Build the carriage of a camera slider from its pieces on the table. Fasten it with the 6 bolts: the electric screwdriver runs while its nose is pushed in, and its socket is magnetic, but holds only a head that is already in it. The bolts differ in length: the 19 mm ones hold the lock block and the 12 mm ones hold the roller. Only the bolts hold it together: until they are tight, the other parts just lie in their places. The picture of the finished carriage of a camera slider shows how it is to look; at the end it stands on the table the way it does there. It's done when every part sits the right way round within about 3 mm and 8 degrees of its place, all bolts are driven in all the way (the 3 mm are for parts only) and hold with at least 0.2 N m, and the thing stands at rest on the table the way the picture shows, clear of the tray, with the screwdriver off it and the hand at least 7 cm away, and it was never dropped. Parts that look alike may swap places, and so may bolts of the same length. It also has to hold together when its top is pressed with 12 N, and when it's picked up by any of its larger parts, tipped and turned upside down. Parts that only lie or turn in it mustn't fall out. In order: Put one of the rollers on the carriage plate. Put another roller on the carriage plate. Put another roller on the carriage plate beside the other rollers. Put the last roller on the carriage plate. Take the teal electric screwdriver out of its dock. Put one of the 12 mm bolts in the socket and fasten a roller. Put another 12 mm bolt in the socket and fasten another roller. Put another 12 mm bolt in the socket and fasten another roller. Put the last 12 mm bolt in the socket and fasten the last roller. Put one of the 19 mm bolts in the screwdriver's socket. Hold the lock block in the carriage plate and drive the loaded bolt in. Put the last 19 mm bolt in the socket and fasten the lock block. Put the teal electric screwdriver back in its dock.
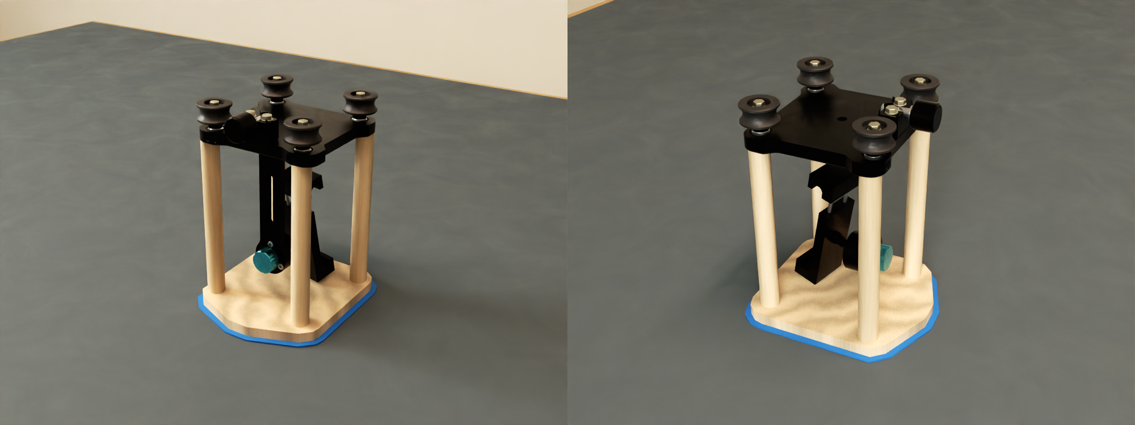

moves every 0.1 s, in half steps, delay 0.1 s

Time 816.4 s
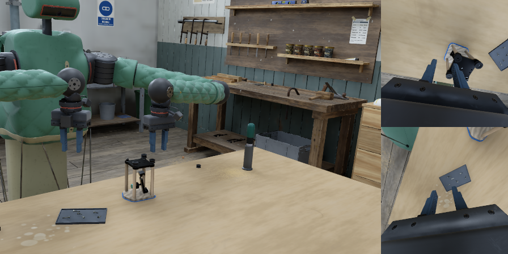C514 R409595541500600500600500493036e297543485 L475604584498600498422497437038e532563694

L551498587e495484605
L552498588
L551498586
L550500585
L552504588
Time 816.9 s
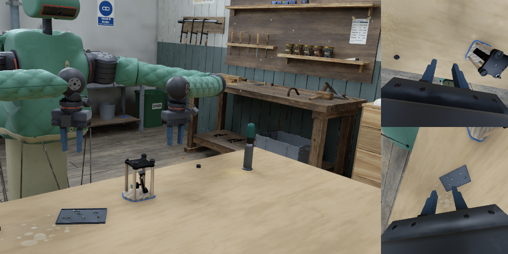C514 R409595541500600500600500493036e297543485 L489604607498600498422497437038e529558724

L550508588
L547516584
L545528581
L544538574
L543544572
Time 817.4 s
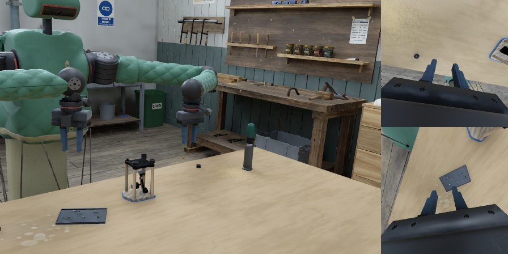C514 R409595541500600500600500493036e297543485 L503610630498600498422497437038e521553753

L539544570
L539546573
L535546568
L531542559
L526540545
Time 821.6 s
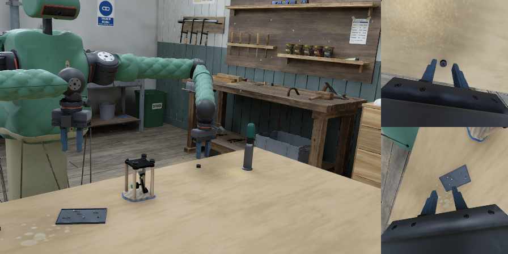C514 R409595541500600500600500493036e297543485 L518633654498600498422497437038e507545777

L488518511
L485528513
L485532513
L487532512
L492524509
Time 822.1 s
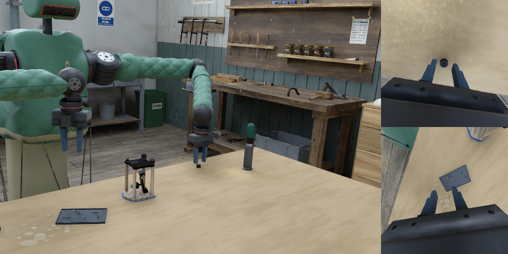C514 R409595541500600500600500493036e297543485 L515640657498600498422497437038e507545778

L496514505
L498506501
L497500500
hold
hold
hold
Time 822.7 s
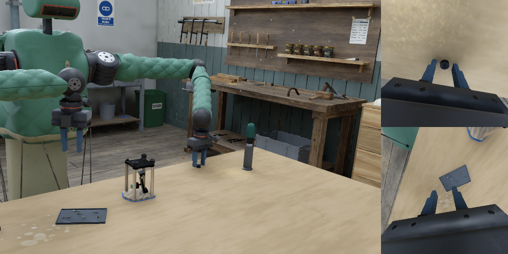C514 R409595541500600500600500493036e297543485 L514644658498600498422497437038e507546778

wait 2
L498498501
L498500501
L497502502
L496502501
L497502500
L497502500
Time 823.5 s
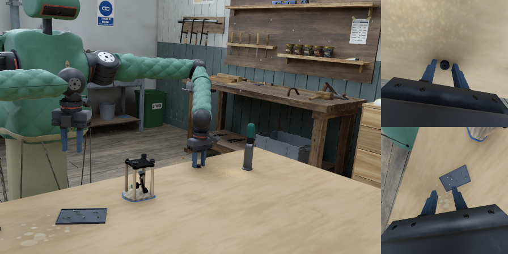C514 R409595541500600500600500493036e297543485 L514645658498600498422497437038e507546778

L497502500
L498502501
L497496500
hold
hold
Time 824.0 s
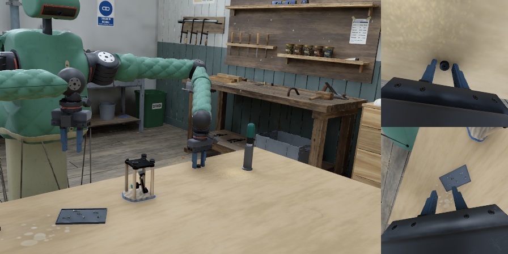C514 R409595541500600500600500493036e297543485 L514646658498600498422497437038e507546777

L498498501
hold
hold
L498496501500500500462
hold
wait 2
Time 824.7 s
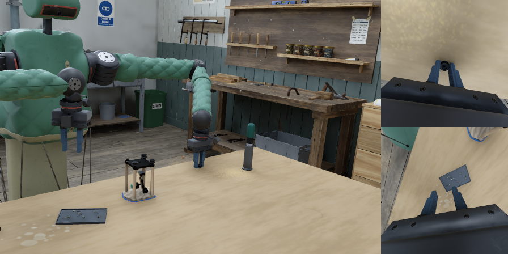C514 R409595541500600500600500493036e297543485 L514646658498600498422497437021e507546777

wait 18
R497498500500500500540
R499506496500498500540 L498494501
R504516492500496500540 L498488501
R508530484500494500540 L497482500
R512544476500492500528 L497476500
R518562467500488500500 L492466493
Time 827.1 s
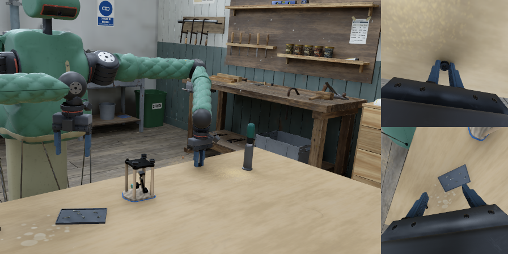C514 R411599539499600500600501495090e297545485 L514644658498600498422497437021e507546778

R523572461499484498500 L485458486
R525578457499484498500 L475450473
R524574455499486498500e514532502 L463444460
R520568460500486500500 L452438448
R519554471499488498500 L449436444
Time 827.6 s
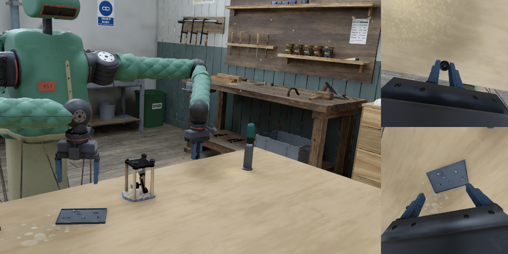C514 R417617530499600500600501507100e299555485 L511634654498600498422497437021e508546776

R514540482499492498500 L445438439
R509522488499496498500 L445436436
R501510494 L443438435
R497502500 L442444438
L441448437
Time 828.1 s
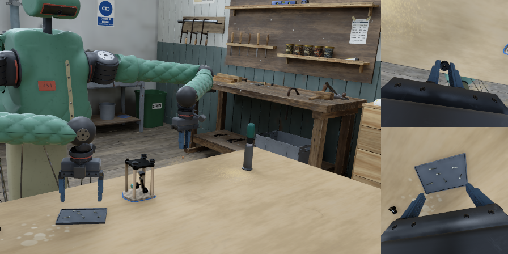C514 R421629524499600500599501515100e301559486 L495616636498600498422497437021e517553760

R498496501500498500500 L439458433
L435470429e540530386
Re506500498 L434486427
L434494424
R497494500 L433498423
